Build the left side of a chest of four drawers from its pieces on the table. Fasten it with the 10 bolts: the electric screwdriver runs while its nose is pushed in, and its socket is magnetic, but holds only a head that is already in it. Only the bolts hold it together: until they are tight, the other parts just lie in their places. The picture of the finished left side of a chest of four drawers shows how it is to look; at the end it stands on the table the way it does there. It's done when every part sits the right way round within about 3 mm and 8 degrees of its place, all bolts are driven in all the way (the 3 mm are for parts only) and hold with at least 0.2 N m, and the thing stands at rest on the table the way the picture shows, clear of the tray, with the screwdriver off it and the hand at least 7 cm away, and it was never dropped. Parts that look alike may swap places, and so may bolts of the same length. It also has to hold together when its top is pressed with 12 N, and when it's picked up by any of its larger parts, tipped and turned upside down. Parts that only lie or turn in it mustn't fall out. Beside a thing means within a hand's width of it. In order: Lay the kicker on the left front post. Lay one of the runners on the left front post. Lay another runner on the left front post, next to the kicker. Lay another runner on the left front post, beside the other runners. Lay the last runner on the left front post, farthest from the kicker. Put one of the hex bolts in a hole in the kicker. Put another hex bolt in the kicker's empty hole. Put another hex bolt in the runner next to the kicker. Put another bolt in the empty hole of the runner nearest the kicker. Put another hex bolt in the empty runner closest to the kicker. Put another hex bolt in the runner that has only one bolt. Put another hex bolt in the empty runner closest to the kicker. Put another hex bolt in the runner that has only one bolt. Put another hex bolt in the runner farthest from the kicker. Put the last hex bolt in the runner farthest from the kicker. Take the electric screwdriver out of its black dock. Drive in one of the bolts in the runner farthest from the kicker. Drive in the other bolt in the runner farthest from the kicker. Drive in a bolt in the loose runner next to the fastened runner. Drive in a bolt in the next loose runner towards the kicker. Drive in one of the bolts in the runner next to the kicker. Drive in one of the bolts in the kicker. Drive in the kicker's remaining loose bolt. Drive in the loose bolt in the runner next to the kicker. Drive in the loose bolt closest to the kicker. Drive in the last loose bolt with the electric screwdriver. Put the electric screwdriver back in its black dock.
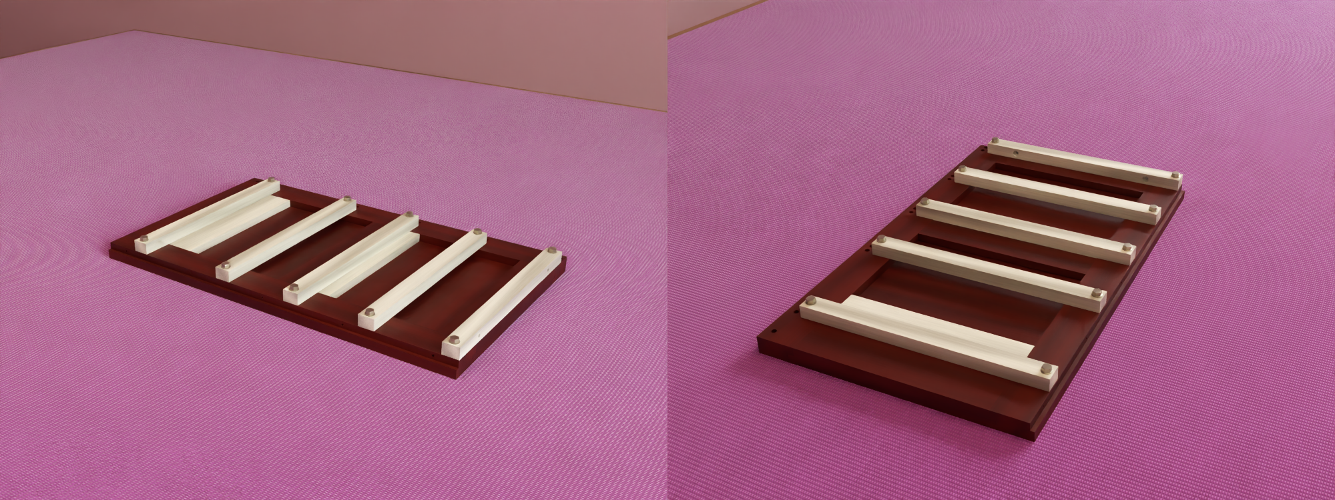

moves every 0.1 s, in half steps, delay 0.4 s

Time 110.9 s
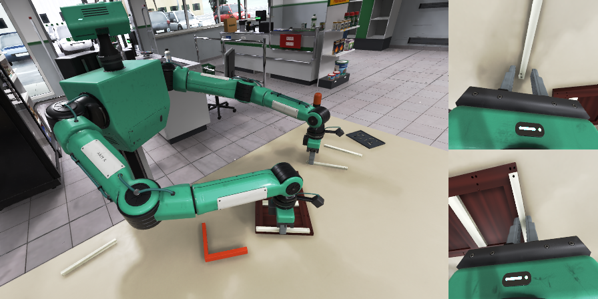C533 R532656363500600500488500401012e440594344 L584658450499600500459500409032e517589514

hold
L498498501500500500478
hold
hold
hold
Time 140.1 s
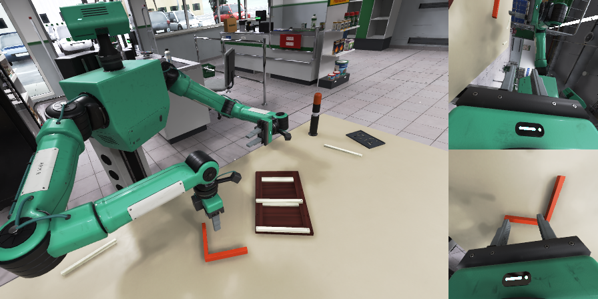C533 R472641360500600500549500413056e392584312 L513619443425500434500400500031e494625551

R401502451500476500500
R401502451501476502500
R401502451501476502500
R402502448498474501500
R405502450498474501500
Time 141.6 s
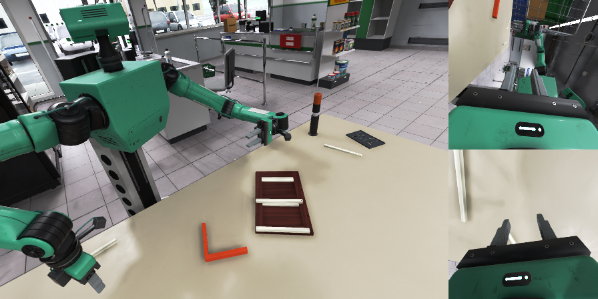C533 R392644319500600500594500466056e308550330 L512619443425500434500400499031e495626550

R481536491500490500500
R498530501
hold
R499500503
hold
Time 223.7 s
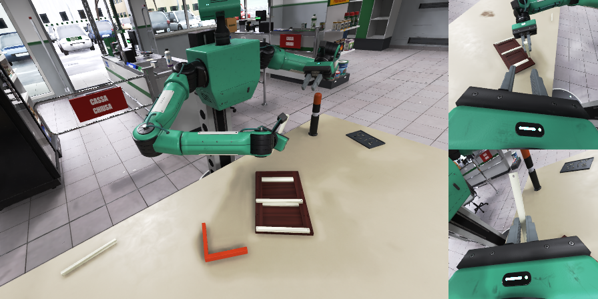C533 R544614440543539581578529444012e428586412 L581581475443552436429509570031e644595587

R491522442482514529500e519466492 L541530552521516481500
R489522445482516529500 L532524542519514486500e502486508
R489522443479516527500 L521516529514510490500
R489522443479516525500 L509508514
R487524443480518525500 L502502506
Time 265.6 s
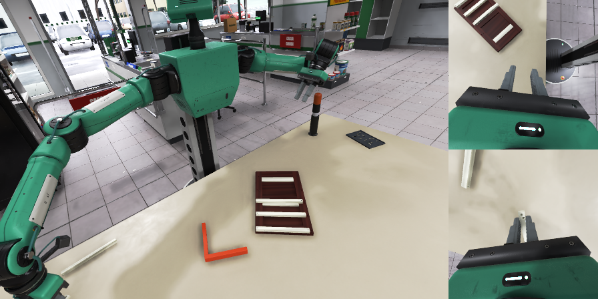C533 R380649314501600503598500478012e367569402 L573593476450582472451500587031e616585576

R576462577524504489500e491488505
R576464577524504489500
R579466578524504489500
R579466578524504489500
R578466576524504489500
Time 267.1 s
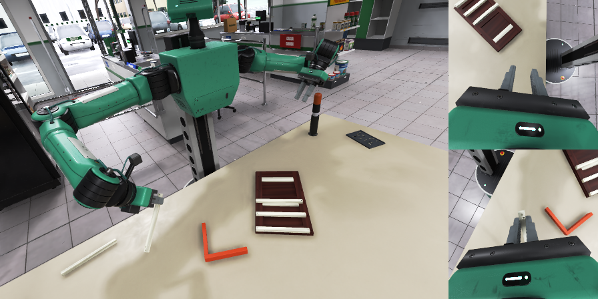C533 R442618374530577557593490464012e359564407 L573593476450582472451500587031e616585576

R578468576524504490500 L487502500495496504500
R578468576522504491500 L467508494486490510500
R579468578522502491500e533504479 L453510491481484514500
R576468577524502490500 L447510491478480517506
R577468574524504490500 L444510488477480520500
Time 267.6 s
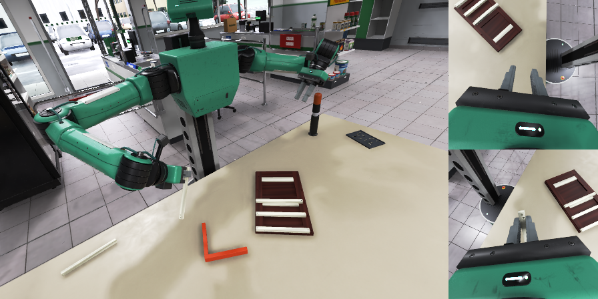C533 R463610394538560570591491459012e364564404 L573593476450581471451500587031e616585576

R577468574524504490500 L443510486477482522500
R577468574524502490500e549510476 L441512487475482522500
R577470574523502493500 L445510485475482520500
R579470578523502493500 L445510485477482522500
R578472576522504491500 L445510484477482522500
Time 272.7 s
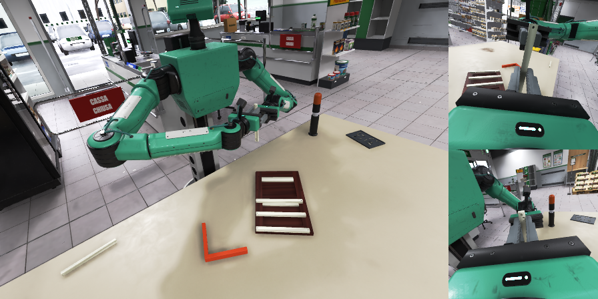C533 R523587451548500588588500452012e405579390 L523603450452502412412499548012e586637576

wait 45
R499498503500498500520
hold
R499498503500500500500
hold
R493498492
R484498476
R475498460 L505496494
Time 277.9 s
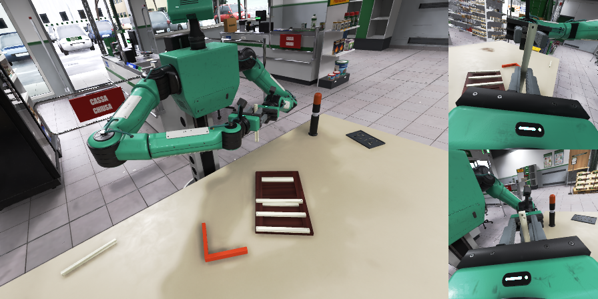C533 R523587451548500588588500452032e405579390 L523603450452502412412499548011e586637576

R470496449 L515494481
R473488452 L525492465
R481478466e484482501 L535490451
R489478485 L538488448
R497488497 L538488453
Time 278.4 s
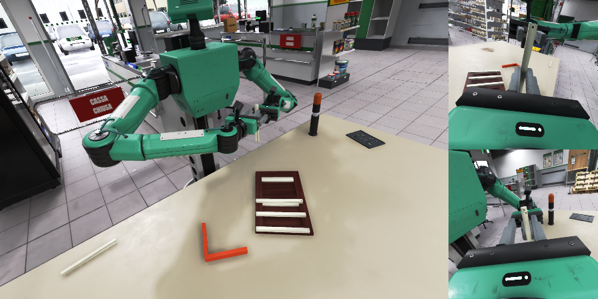C533 R520587445548500588588500452032e401579390 L524603449452502412412499548011e586637576

R498494501 L533488458
L526490469
R499498503 L517494480
L506496494
hold
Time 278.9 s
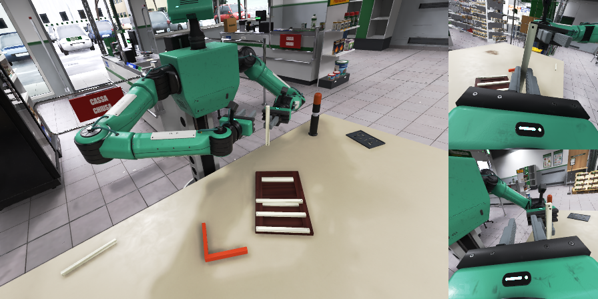C533 R516584438548500588588500452032e397576391 L534600435452502413413499548011e595629564

hold
hold
hold
hold
R499488503 L499488503e497490499
R499474503e502476499 L499474503e497474499
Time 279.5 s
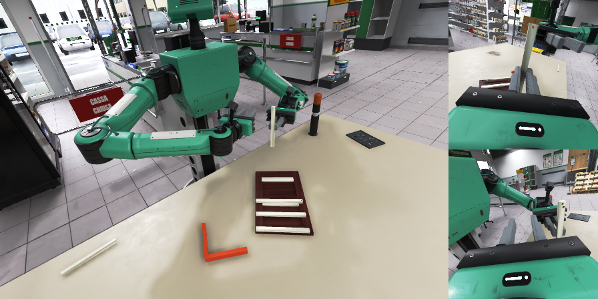C533 R516584438548500588588500452032e397576391 L536599432452502412412499548011e597627562

R499458503e504460499 L499458503e501458497
R499450503e504450499 L499448503e501448497
R499440503e504442499 L499440503e501438497
R499438503e503440501 L498438501e499432498
R499438503e503440501 L498438501e496432501
R501444502e504446501 L499442503e491434505
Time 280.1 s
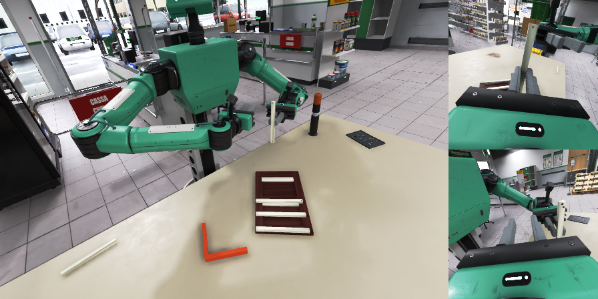C533 R516575438548500588588500452032e397567391 L536591432452502412412499548011e597619562

R501456502e505458503 L499454503e487444506
R499468503 L498468501e487456506
R499482503 L498482501e487472506
Re503500501
hold
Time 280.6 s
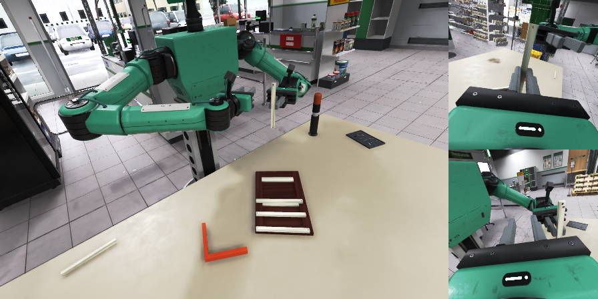C533 R516561438548500588588500452032e397555391 L536577432452502412412499548011e598607561

hold
hold
hold
hold
L499498503
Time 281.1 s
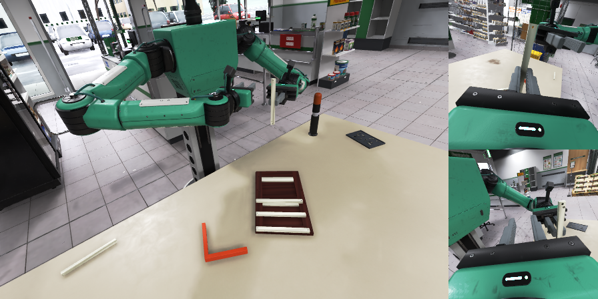C533 R516559438548500588588500452032e397551391 L536574432452502412412499548011e596603562

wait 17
L504506499504500492500
L517522493509500481500
L528536489514502471500
L530544489515504466500
L532544488516506464500
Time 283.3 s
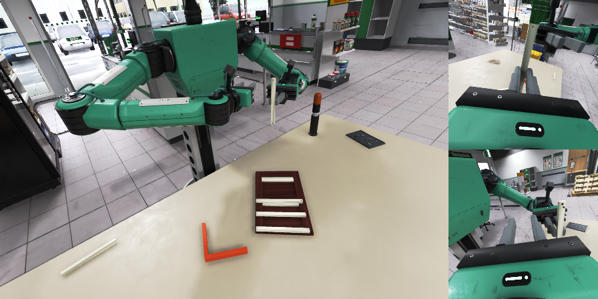C533 R516559438548500588588500452032e397550391 L536574432452502412412499548011e596603562

L530546489516506464500
L527546487517506466500
L527548485517508466500
L525548486519510467500
L522550485519510467500
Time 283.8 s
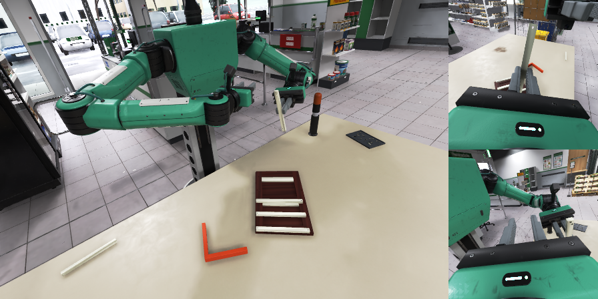C533 R516559438548500588588500452032e397550391 L543584429453524415416516551011e603593559

L520550483517512467500
L518552484517512467500
L512552484519514467500
L507552483520514469500
L501552483520516471500
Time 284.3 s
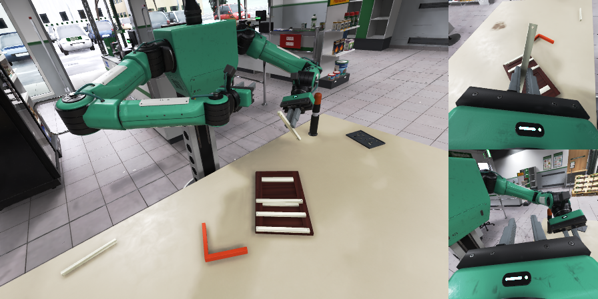C533 R516559438548500588588500452032e397550391 L551599424459553426430534563011e607585549

L493552483518516471500
L484550482520518471500
L478548484521518473500
L472544484521518475500
L468544485521520475500
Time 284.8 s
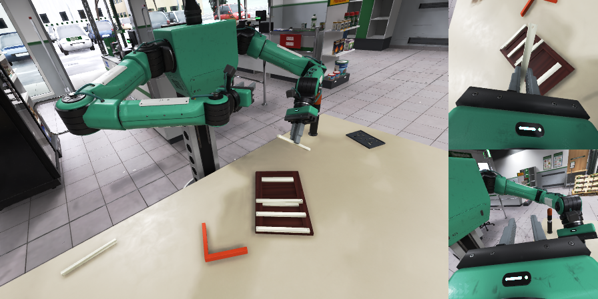C533 R516559438548500588588500452032e397550391 L553612419467574441448539576011e607582538

L466542485521522475500
L469544487522522476500
L471546488523522478500
L473546487523522480500
L474546491525522480500
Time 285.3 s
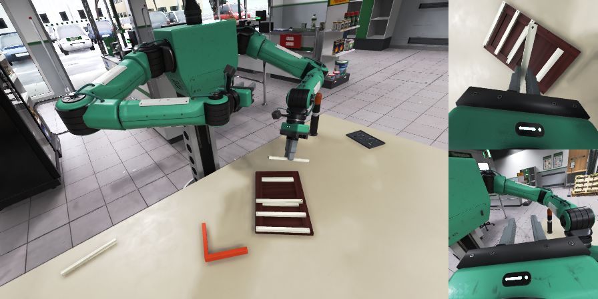C533 R516558438548500588588500452032e397550391 L547626414479590461473533591011e600579519

L477550493526522482500e444490434
L486552496522520485500
L496556499517516488500
L501552502510510493500
R501498504 L501542504
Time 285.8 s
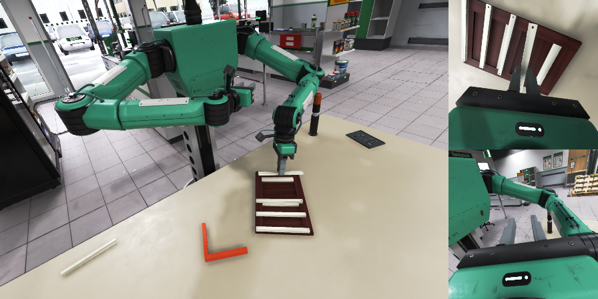C533 R516558438548500588588500452032e397550391 L539640410494599488500512599011e585576496

L501524502
hold
L499500503
hold
hold
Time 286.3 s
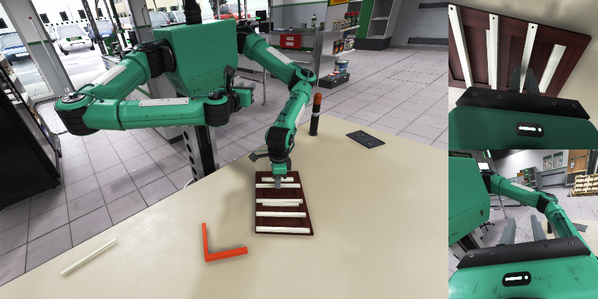C533 R516559438548500588588500452032e397550391 L537654409501600500511500599011e578579491

L501498504
hold
hold
L501498502
hold
hold
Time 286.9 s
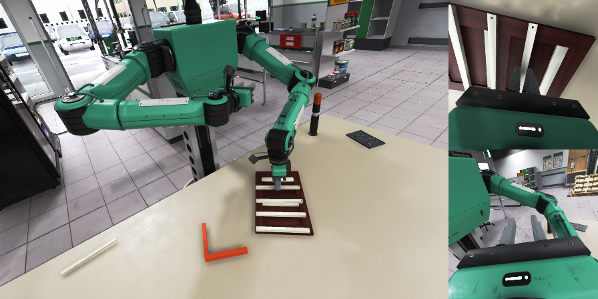C533 R516559438548500588588500452032e397550391 L537654409501600500511500599011e578580491

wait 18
L501500502500502500500
L500504500
L498504501501502502500
L498502501
L501502502
L501502502
L501502502
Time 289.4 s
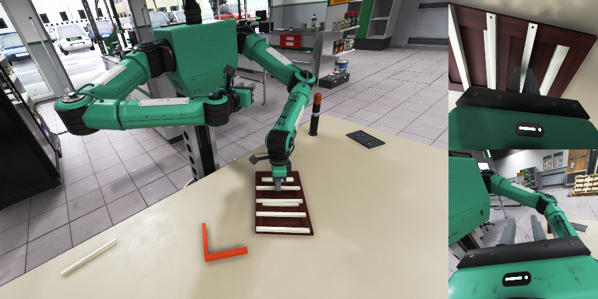C533 R516559438548500588588500452032e397550391 L537655409501600500512500599011e577580491

L499500503
L499502503
hold
L501502502
L499502503
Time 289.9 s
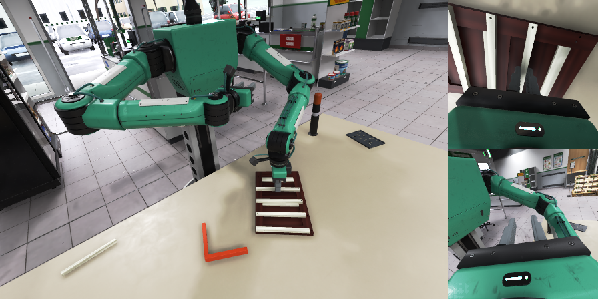C533 R516558438548500588588500452032e397550391 L537656409500600500512500599011e577580491

hold
L501498502500500500500
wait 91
L499498503498500501514
hold
L501498502500500500500
hold
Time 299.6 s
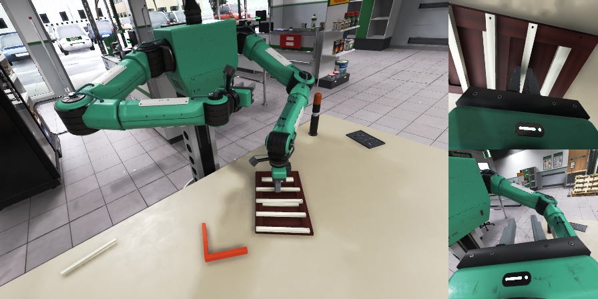C533 R516559438548500588588500452032e397550391 L537656409501600500512500599011e576581491

R494502500498500501500 L499492504
R477510493493500504500 L499476504
R455522484488500508524 L501458502500500500505
R436534476485500511500 L499442503
R424542469481500512500 L499436503
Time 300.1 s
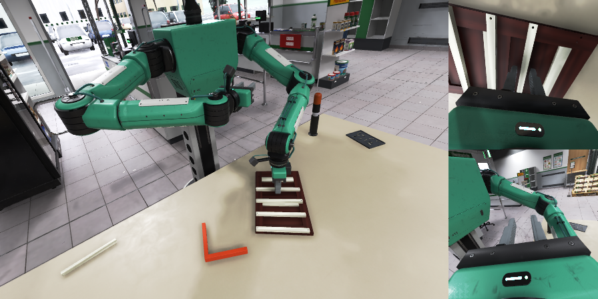C533 R515559438548500588588500452032e396550391 L537656409501600500512500599025e577580491

R417544467477500513500e435474520 L501438502
R414546466476500516500 L501446504e511474496
R415546463476500516500e437482528 L503456503
R414546464476498516500 L503466501
R412552464478500515500 L499488504
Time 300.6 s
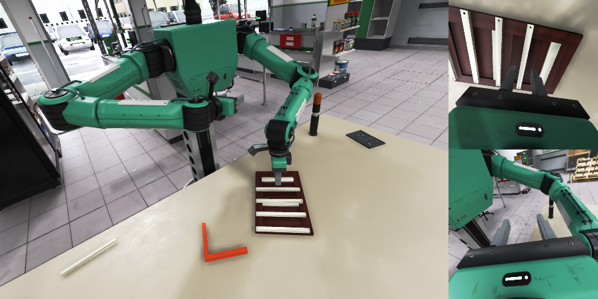C533 R500567431548516586587501452056e384547394 L537643409501600500512500599030e579576491

R414546464475500514500e445486534
R412548466476500516500
R412548466476500516500
R412552466476500516500
R414550466475500514500
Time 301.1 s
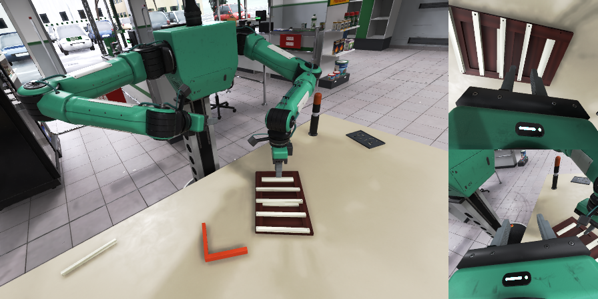C533 R476581421545540580587503450056e366542403 L537635409501600500512500599030e582572490

R414548464475500514500
R412548464478500515500
R412548464476500516500
R414548464476502516500
R414548464476502516500
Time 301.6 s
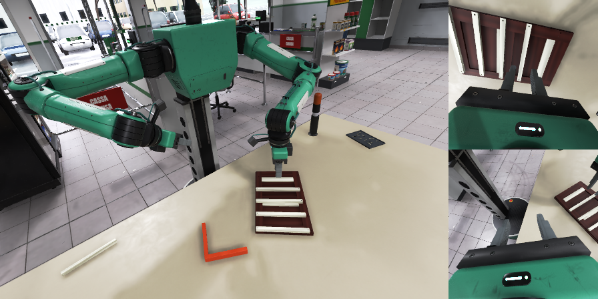C533 R452594411538563568586503449056e351540414 L537635409501600500512500599030e582571490

R414548464475500514500
R413548462475500514500
R413548462476502516500
R416546465475502514500
R414548466475502514500e480500529 L503498503
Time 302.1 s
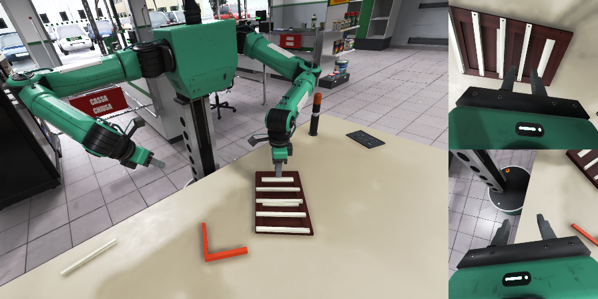C533 R428608401529580552585504447056e341539425 L537635409501600500512500599030e582571490

R414550464475502514500
R415548463477502513500 L501498502
R414548464476502516500
R412550466476502516500e489500520
R417548467475502514500 Le496498499
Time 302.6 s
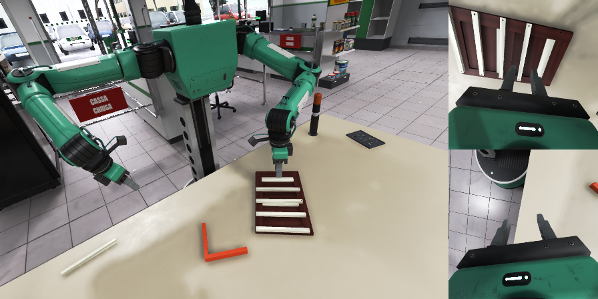C533 R405622391518593533583503445056e334537435 L538635409501600500512500599030e582571490

R421546468476502511500e493500513
R434546474478500511500 Le495494497
R452548481482500510500e501512497
R478540490487502506500 Le495492497
R496536499495502504500e508514485
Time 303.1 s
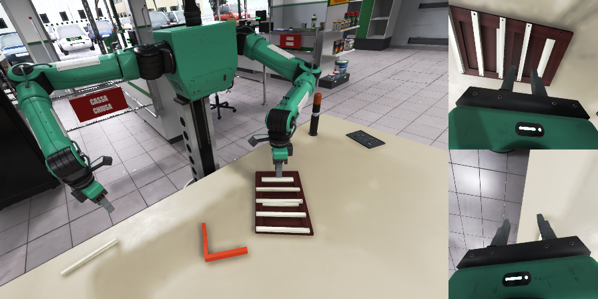C533 R381635381506599511582502443056e331535441 L538635409501600500512500599030e582572490

R501516502 Le495494497
Re501510497
Le495494497
Re500508500
Le495494497
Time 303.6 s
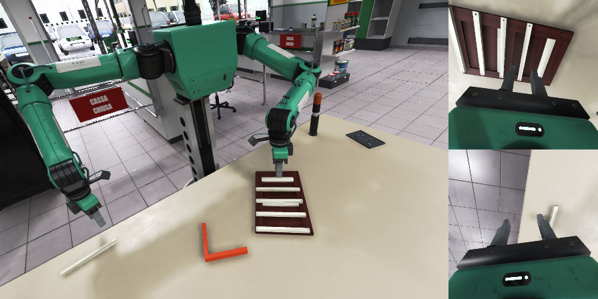C533 R373647377500600501582501442056e331536439 L537636409501600500512499599030e582572490

Re500508500
Le495494497
Re498508501
hold
hold
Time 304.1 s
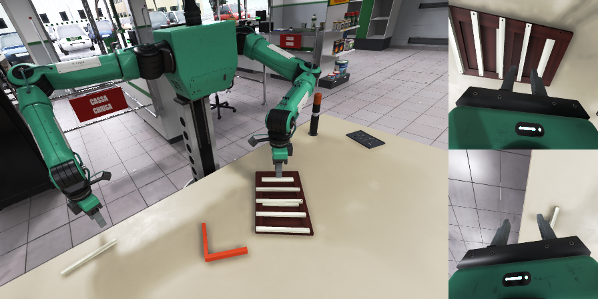C533 R373647377500600501581501442056e331536439 L538635409501600500512500599030e582571490

hold
hold
hold
hold
hold
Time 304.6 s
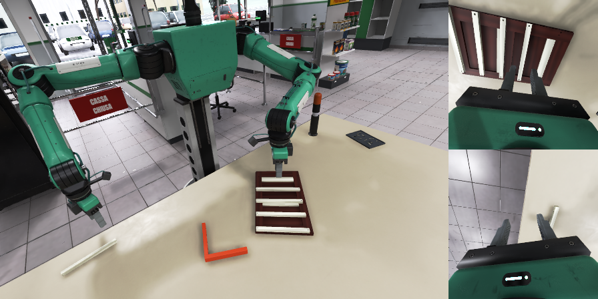C533 R373647377500600501582501442056e331537440 L537635409501600500512500599030e582572490

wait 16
R507500496500502500476
R519504480498510501500
R532508463498516501500
R545514448500522500500
R548520445500526500500
R544524453500524500500
R531526465500518500500
R514528485498512501500
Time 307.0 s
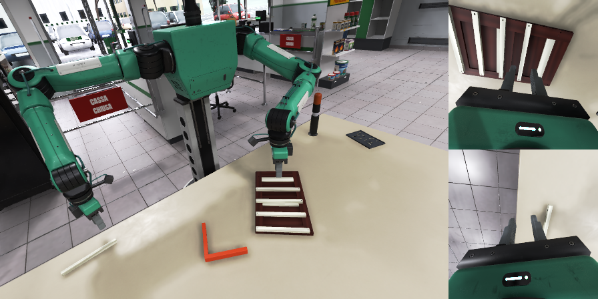C533 R378649371499600500576500435032e336539431 L537635409501600500512500599030e582572490

R504526499498506501500
R499518504
R499510504500500500490
R501506502
R501502502
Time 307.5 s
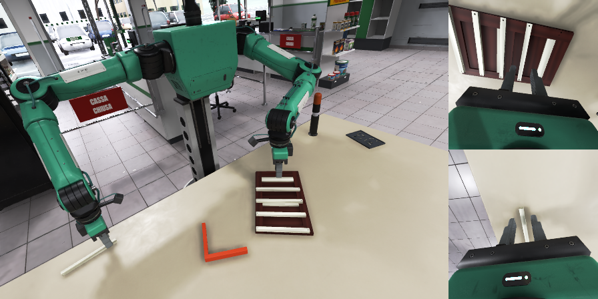C533 R386657361499600501564501423032e344544422 L537635409501600500512500599030e582572490

hold
R499498503500500500478
hold
hold
hold
